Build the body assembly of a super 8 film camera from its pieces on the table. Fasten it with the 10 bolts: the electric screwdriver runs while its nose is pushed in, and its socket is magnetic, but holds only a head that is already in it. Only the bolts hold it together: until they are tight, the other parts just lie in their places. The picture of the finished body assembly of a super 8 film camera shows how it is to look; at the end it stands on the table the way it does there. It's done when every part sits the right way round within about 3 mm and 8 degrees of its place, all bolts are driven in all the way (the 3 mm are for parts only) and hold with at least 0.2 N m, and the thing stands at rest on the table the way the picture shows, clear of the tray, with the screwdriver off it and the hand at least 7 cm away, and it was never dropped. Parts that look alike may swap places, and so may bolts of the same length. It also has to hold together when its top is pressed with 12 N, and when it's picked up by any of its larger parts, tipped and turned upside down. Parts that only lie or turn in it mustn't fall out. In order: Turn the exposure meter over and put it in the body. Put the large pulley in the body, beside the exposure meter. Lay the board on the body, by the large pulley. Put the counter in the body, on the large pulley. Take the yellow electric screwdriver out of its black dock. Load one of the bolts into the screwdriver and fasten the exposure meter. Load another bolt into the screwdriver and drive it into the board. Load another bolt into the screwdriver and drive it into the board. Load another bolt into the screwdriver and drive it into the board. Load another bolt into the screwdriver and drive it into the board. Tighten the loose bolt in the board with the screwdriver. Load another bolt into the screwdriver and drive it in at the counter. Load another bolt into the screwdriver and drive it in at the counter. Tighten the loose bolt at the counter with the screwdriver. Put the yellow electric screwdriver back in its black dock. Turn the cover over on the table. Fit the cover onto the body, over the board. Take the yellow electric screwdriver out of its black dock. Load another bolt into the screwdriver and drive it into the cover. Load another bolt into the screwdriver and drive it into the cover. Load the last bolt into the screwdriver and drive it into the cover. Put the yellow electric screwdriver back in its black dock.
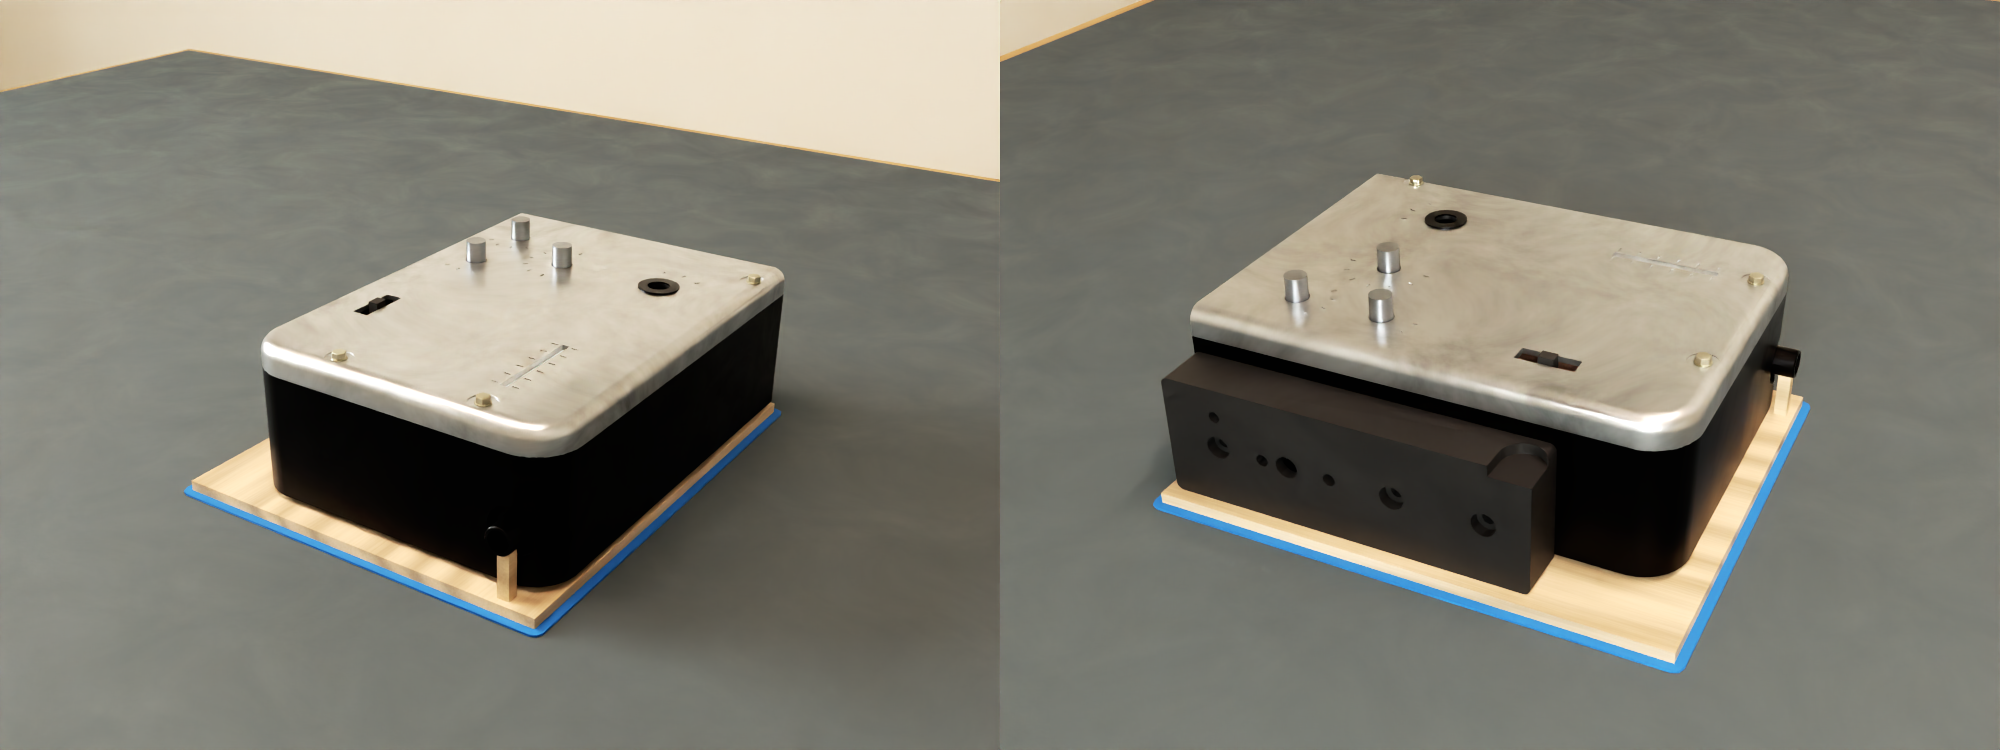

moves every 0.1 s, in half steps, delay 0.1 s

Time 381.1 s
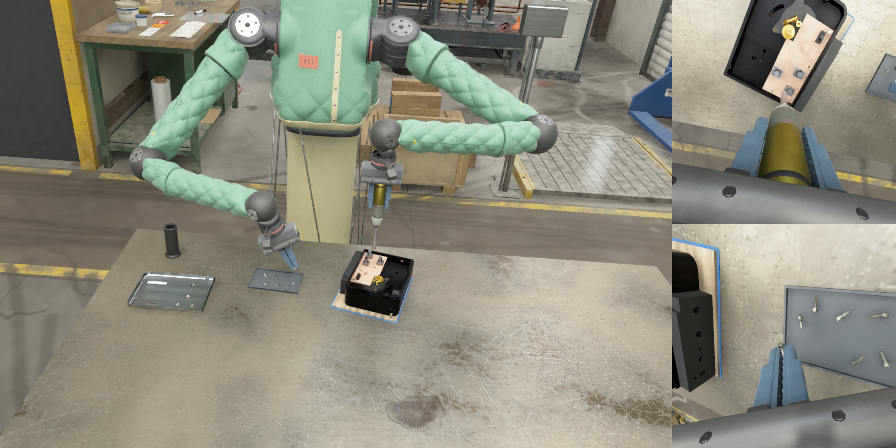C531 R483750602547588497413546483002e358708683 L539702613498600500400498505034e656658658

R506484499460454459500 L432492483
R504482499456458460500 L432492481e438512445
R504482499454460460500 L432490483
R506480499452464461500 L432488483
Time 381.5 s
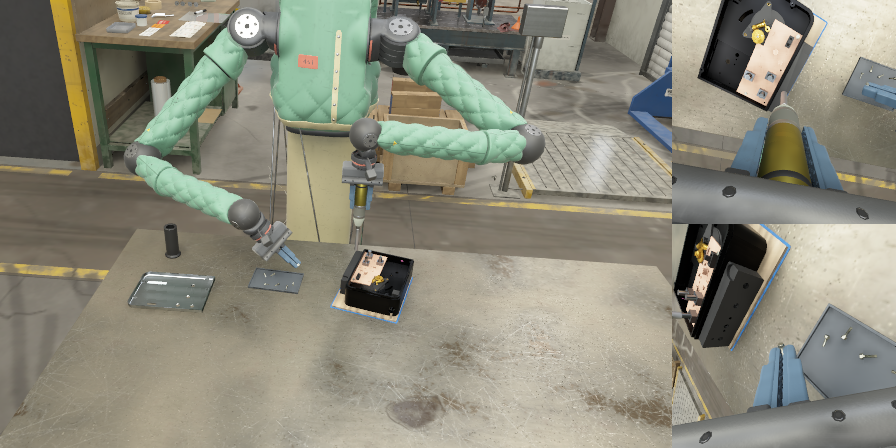C531 R484747601572569495442557442002e352708691 L526701609499600501400499505034e644661647

R506482499448468461500 L431490486
R504482499446470461500e531550546 L434490485
R504480499444474460500 L434488485
R506480499445480462500 L440488484
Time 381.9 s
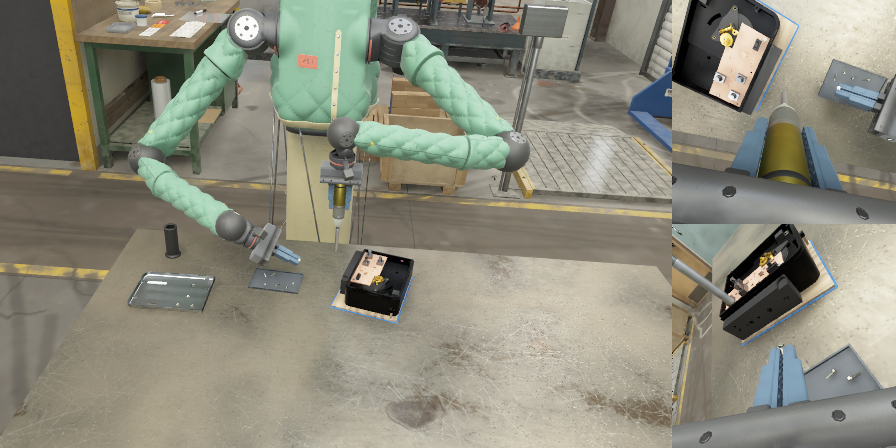C531 R485743600590544494474541412002e354714700 L511700605499600501400499506034e630663637

R510482500447484467500 L441490486
R516486501458488473500 L451494490
R522490502469492481500 L459496491
R522492500480496488500 L473496493
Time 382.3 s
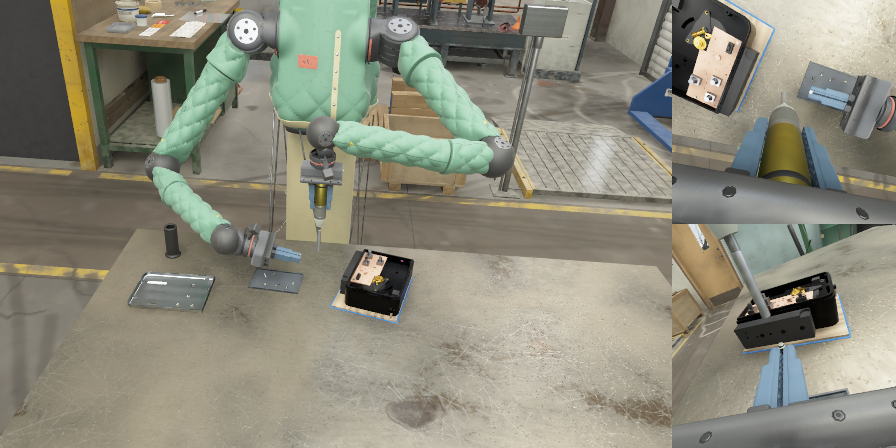C531 R487740599598518494492510401002e364725709 L498699602499600501400499506034e618665630

R518494501491498494500 L483496495
R514496502 L492496497
hold
hold
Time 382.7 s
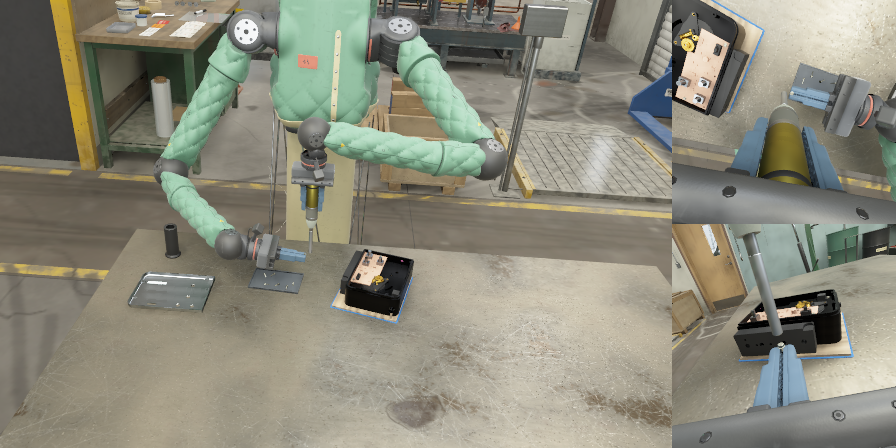C531 R490739599599512495494502400002e369728710 L494699600499600500400499505034e614666628

hold
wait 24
R502498502
R506498503
R512496502
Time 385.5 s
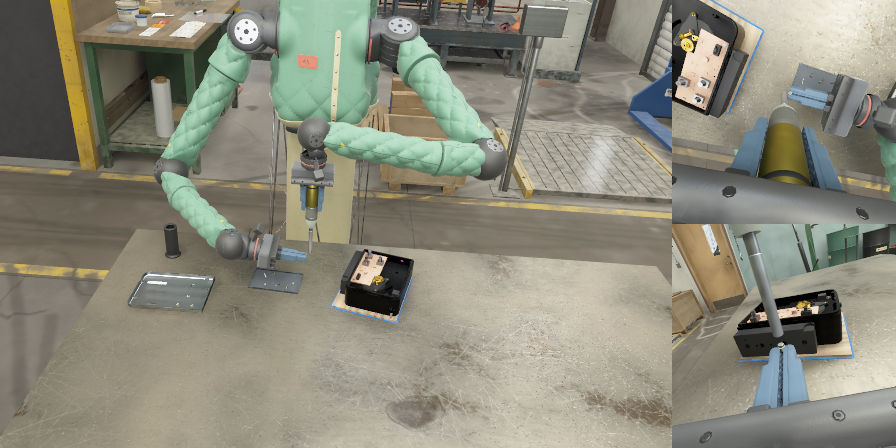C531 R491739599599512495494502400002e369728710 L494699600499600500400498506034e614666628

R516496501
R516496501
R510496500
R504492501
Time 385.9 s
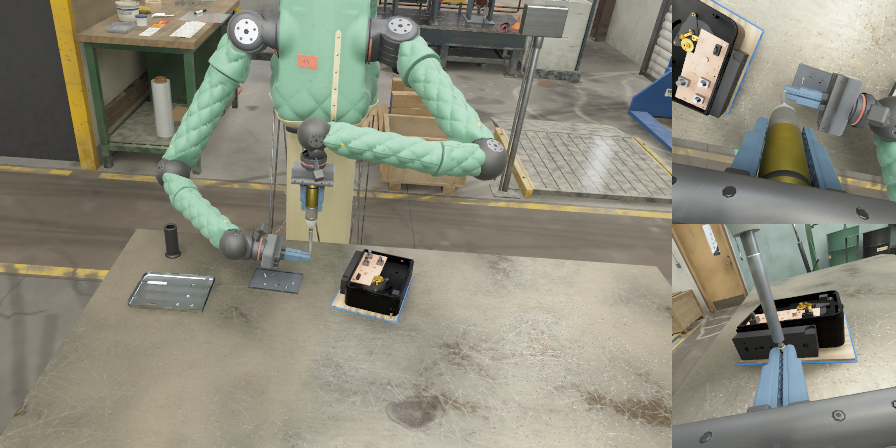C531 R494739599599512495494502400002e371729709 L494699600499600500400498506034e614666628

R500488502
R499486504
R500486502
R502484500
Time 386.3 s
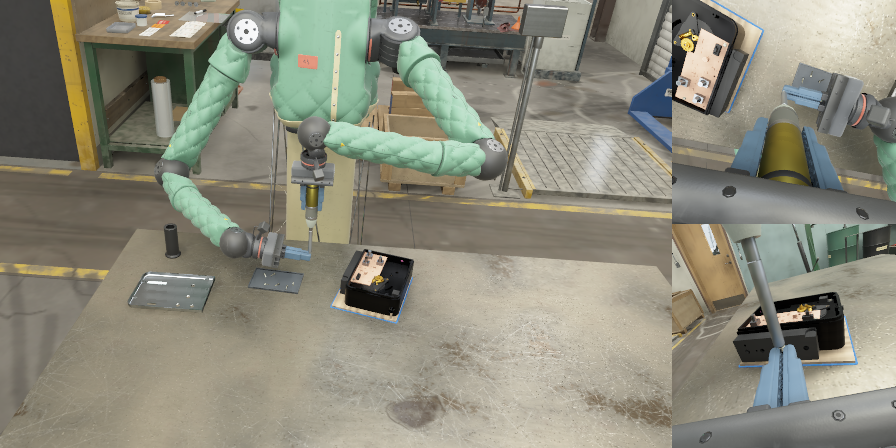C531 R494738599599513495494502400002e370729709 L494699600498600501400498506034e614665628

R502484500498500498500
R502486502
L500502502
hold
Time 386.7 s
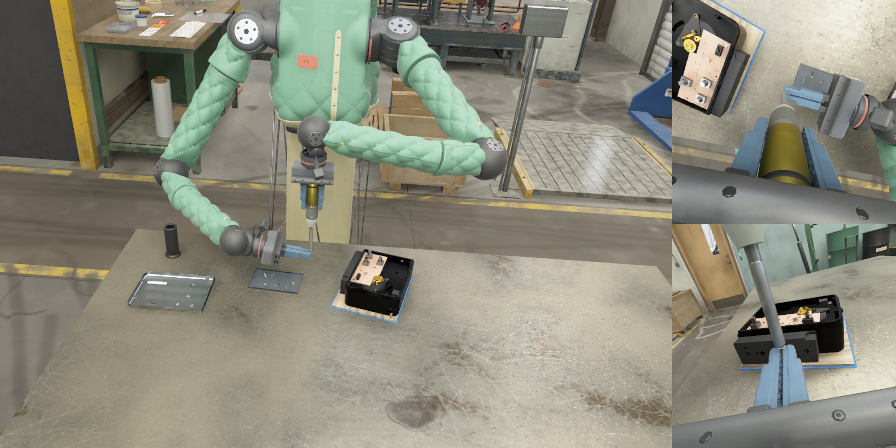C531 R494736599599513494494501400002e370728708 L494698600499600500400499505034e614665628

hold
hold
hold
hold
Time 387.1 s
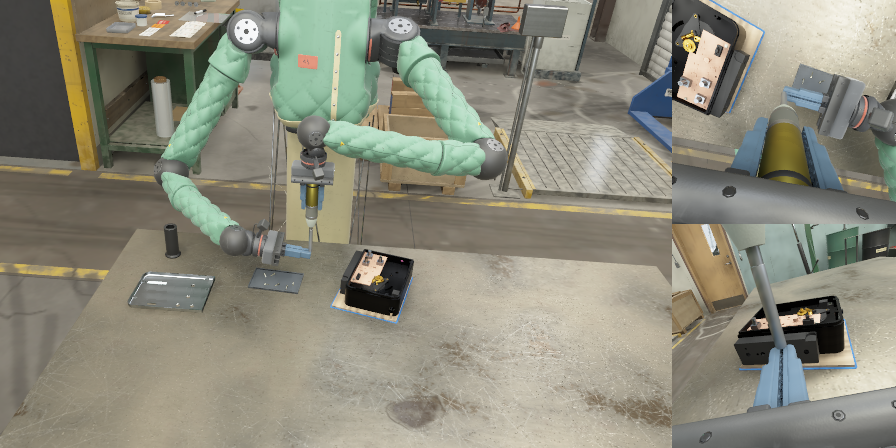C531 R494736599599513494494501400002e370728708 L494698600499600500400499505034e614665628

hold
hold
hold
hold
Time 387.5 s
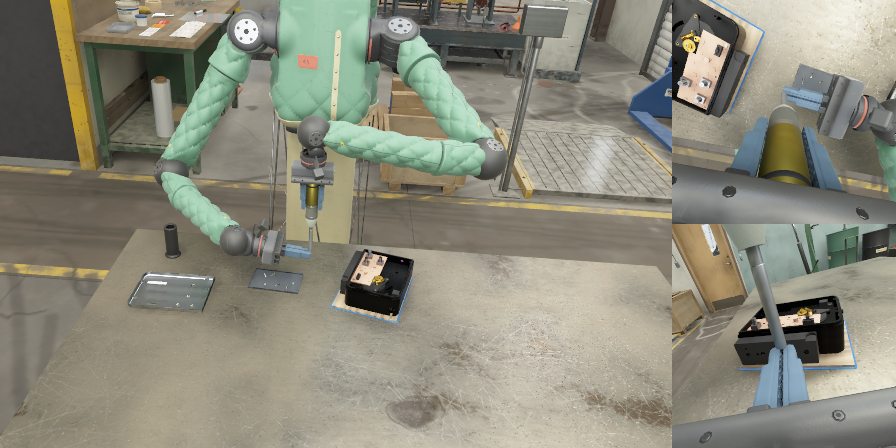C531 R494736599599513494494501400002e370728708 L494698600499600500400499505034e614665628

hold
R502494502500500498514
R502494502500500500512
hold
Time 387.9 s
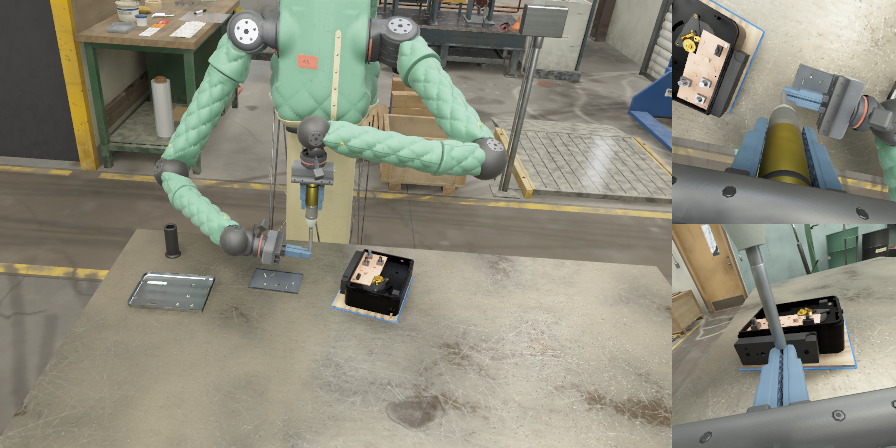C531 R494736599599512494494501400010e370728708 L494698600499600500400499505034e614665628

hold
hold
hold
hold
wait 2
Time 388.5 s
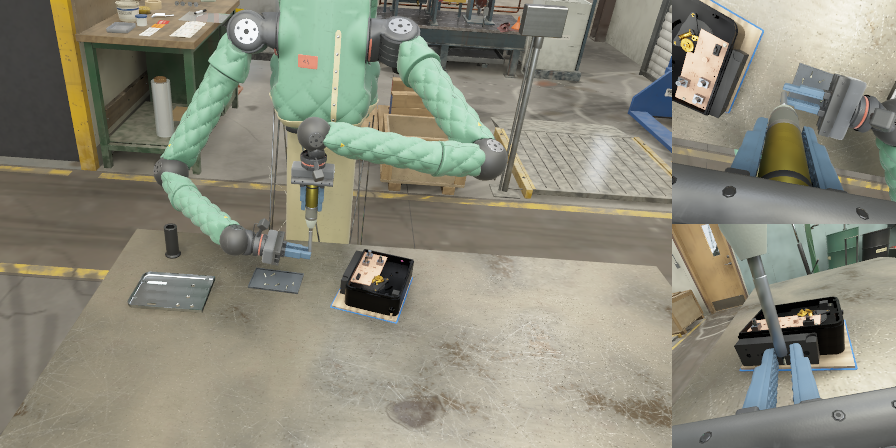C531 R494735599599512494494501400014e370728708 L494699600499600500400498506034e614666628

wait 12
R497498504 L506494503
R491498503 L512494502e506492501
R485502504504500503500 L526492504
R479506503511502508500 L541490511
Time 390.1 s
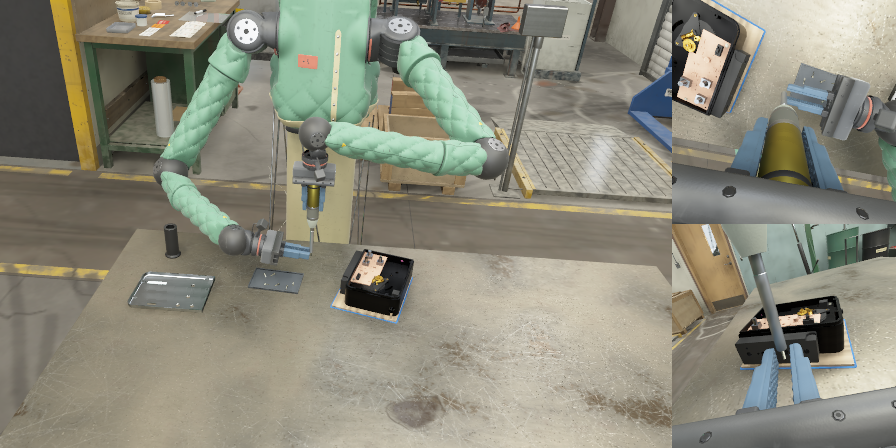C531 R492736599599513494494501400014e369728709 L495699600499600500400499506034e615665628

R480510501519506517500 L561490522
R482514501530508527500 L578490531
R488518502539512535500 L589492539
R492520501546516542500e458444436 L592496546
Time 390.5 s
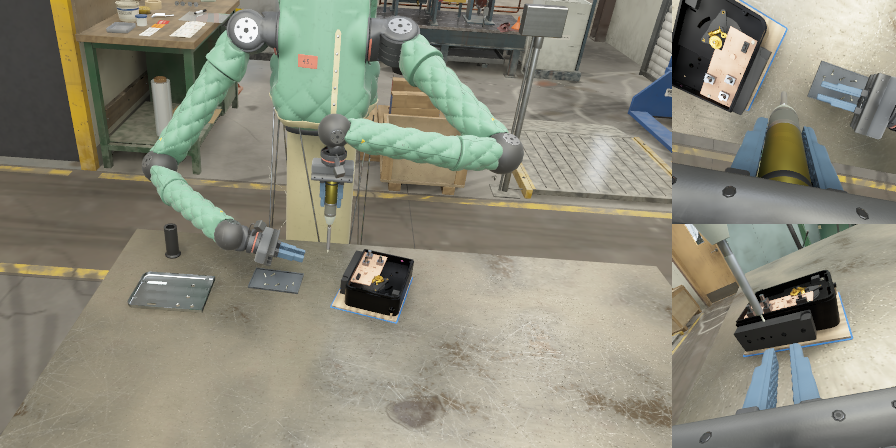C531 R488739599596528494488518402014e361722706 L509698605498600500400498505034e627663635

R494520499549522547500 L591498548
R494522499547526546500 L586500545e577482560
R492520499545532546500 L576508541
R492518501543534548500 L563516535
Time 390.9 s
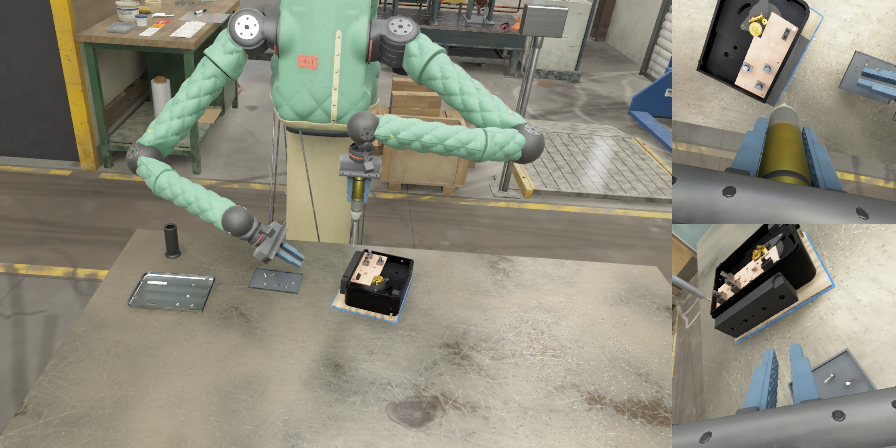C531 R487744599580559494463542417014e353710693 L528698614498600500400498505034e645660648

R492518501541538547500 L542520525
R492518501537540547500 L526520516
R489520502533542546500 L513518508
R488516500529544547500 L505512505
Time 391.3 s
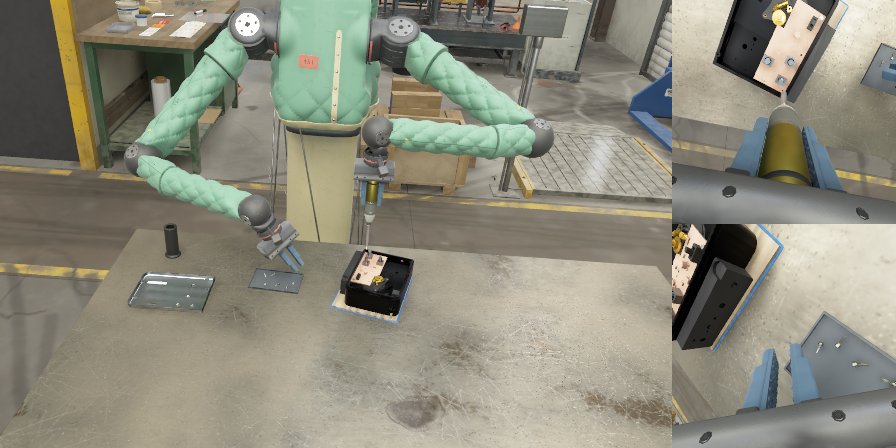C531 R485748599554584496428543445014e356705682 L536704618498600500400498506034e654659657

R488516500523548546500
R489518502518550548500
R488518502515548545500
R490516500511542540500 L498496502
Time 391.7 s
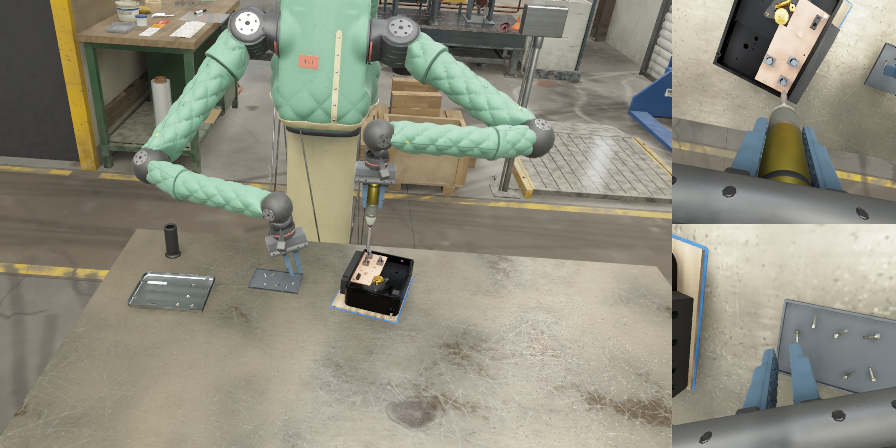C531 R483753599521598498404520481014e365705671 L537705619498600500400498505034e655660659

R492512501507532532500
R493510503505522521500
R494504501502512511500
R497500504501504504500
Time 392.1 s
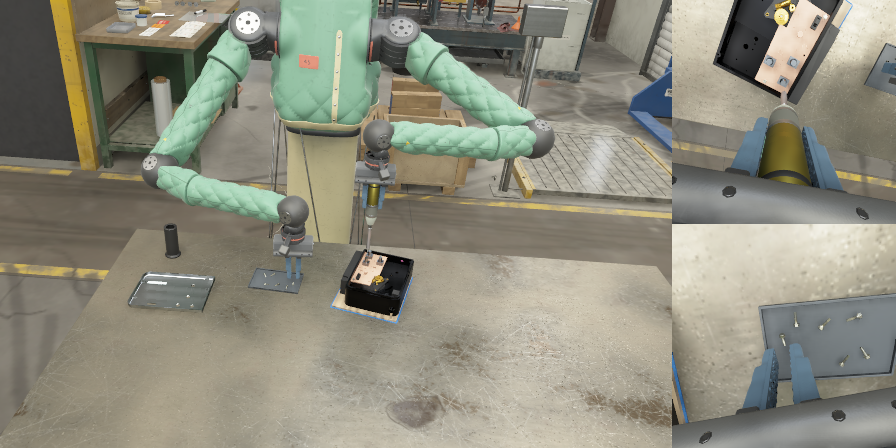C531 R481756599501600500400501503014e373706666 L537705618498600500400498505034e655660658

hold
hold
hold
hold
hold
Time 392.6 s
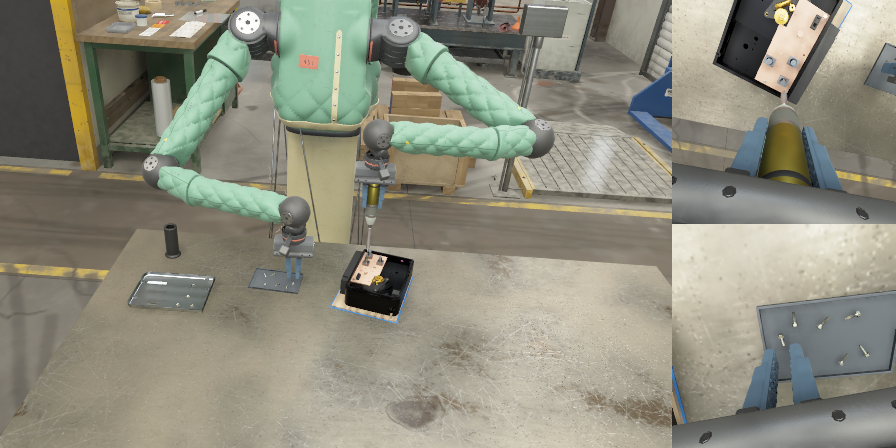C531 R481756599500600500400500503014e374706665 L537705619498600500400498505034e655660659

hold
hold
hold
hold
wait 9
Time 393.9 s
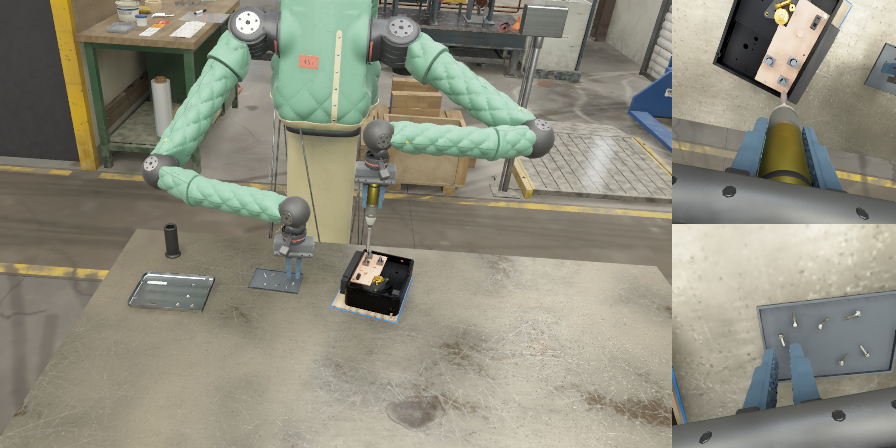C531 R481756599500600501400500503014e374706665 L537705619498600500400498505034e655660659

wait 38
R498498502500500500496
R498502502500496500500 L497498504
R498508502500492500500 L497502504
R498514500500488500500 L497504504
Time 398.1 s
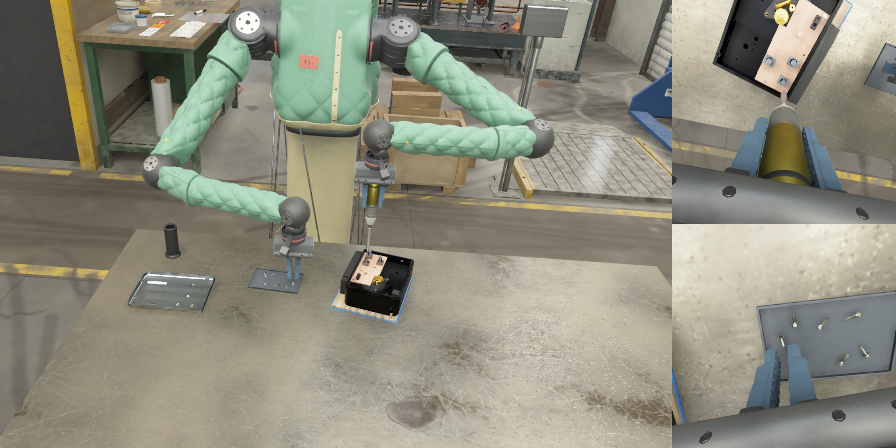C531 R481756599500600501400500502010e374706665 L537706619498600500400498505034e655660659

R498514500500488500500 L497502504
R500512502500492500500 L498502502
R499510504500494500503 L498504502
R499506504 L498502502
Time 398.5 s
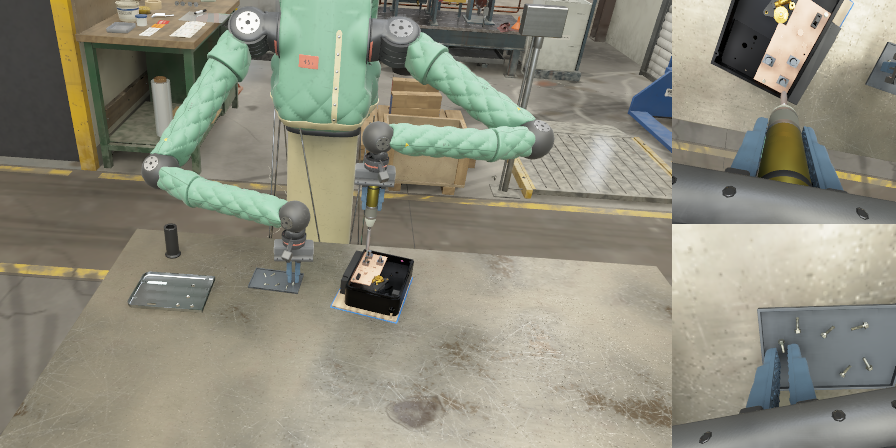C531 R481759599499600501400499495010e374705665 L537707619498600500400498505034e655661659

R498502502498500500495 L498500502
R498502502 L498500502
R498500502500500500487 L498502502
L498500502
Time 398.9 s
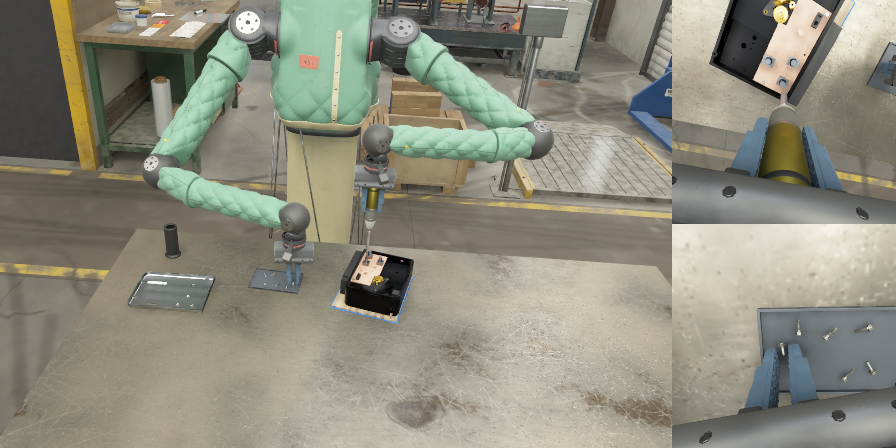C531 R481761599499600500400499494006e374706665 L537709619498600501400498505034e655662659

R500498502 L498498502
hold
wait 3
L497498504
L497502504
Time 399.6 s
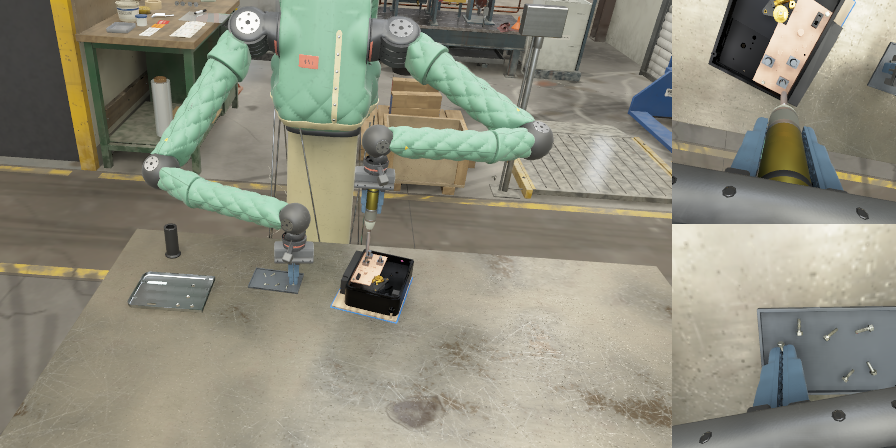C531 R481761599499600500400499494002e374706665 L537709619498600501400498505034e654662659

hold
L500502502
L500504502
hold
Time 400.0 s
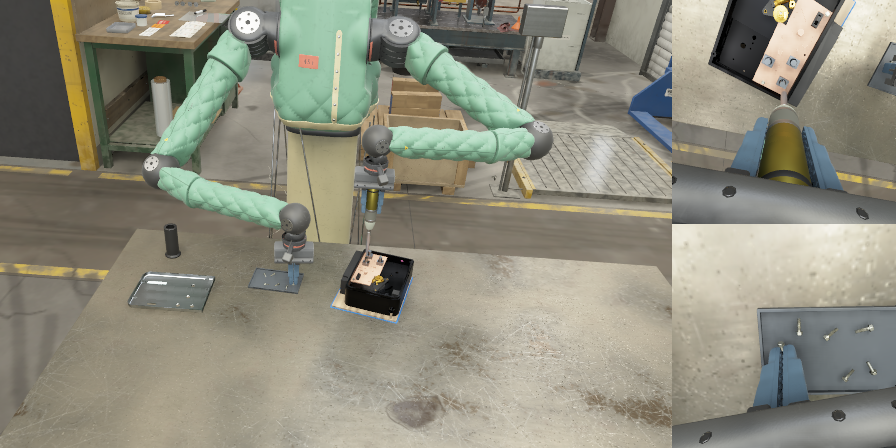C531 R481761599499600500400499494002e374706665 L537710619498600500400498506034e655662659

hold
hold
L497504504
hold
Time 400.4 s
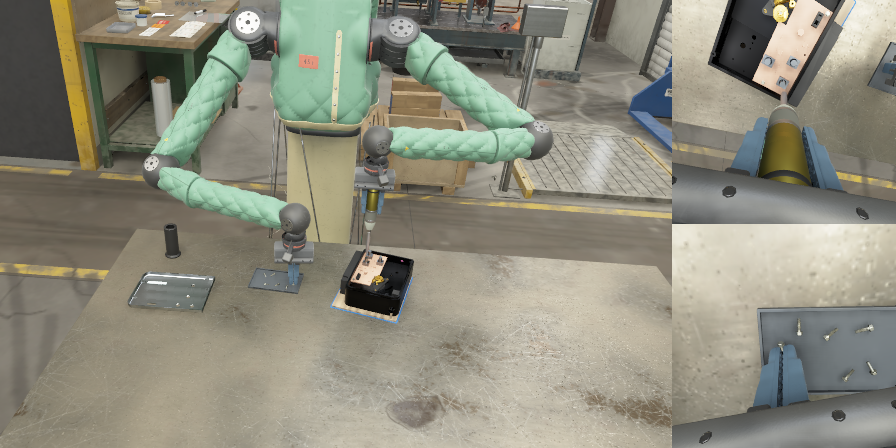C531 R481761599499600500400499494002e374706665 L537710619498600500400498505034e655662659

hold
L500504502
hold
hold
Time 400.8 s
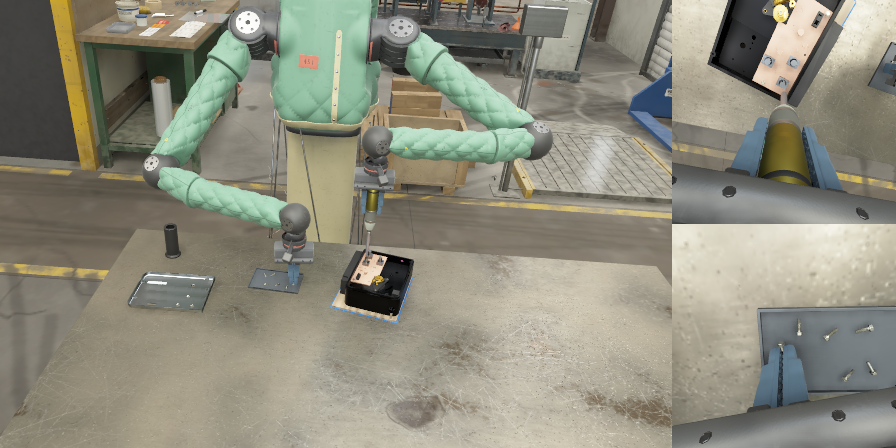C531 R481761599499600501400499494002e374706665 L537710619498600500400498505034e655662659

L497504504
hold
hold
hold
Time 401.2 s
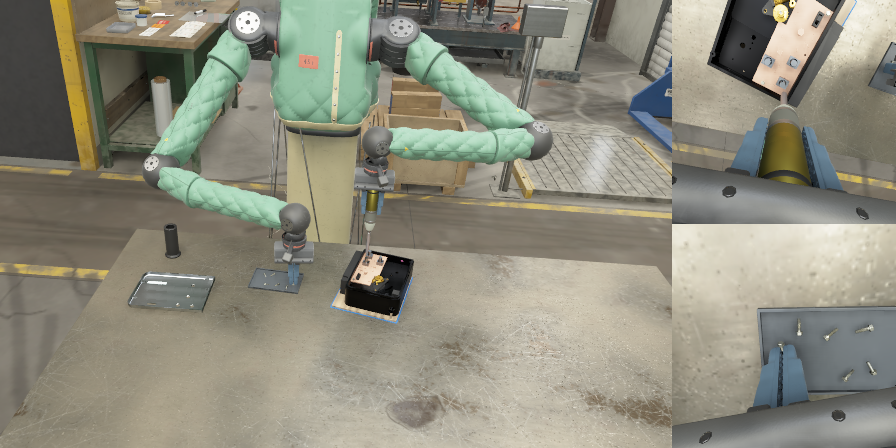C531 R481761599499600500400499494002e374706665 L537710619498600500400498505034e654662659

hold
hold
hold
hold
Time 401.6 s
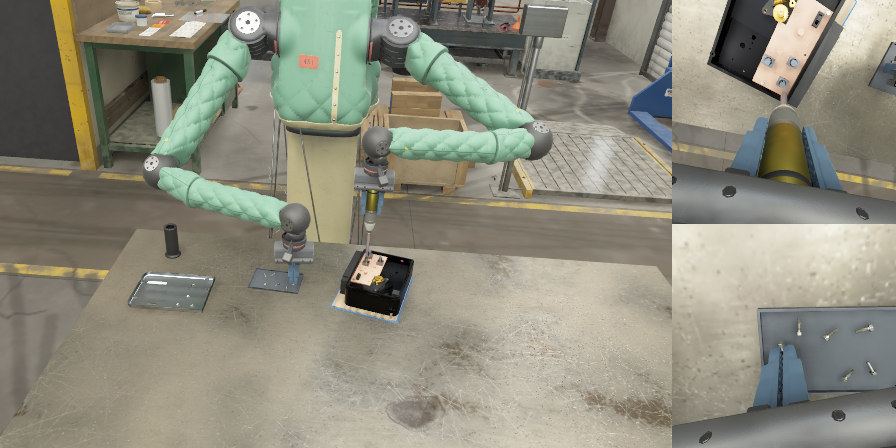C531 R481761599499600501400499494002e374706665 L537710619498600500400498505034e654662659

L499504504
hold
L499504504
hold
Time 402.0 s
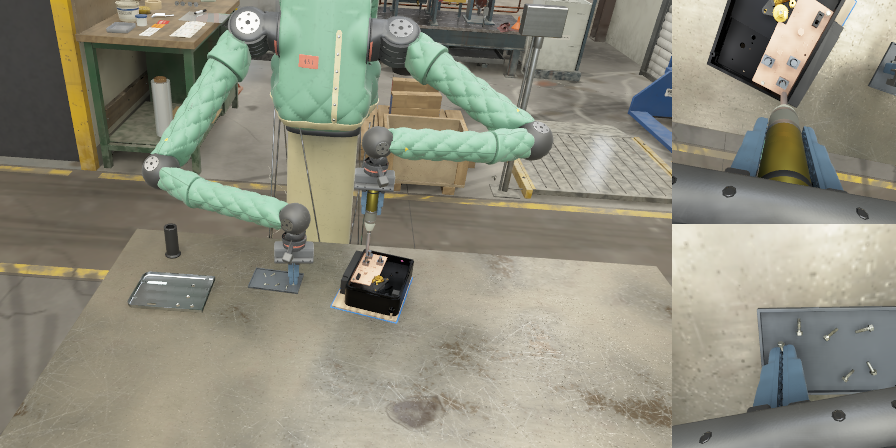C531 R481761599499600501400499494002e374706665 L537711619498600500400498505034e655662660

L498506502
hold
hold
hold
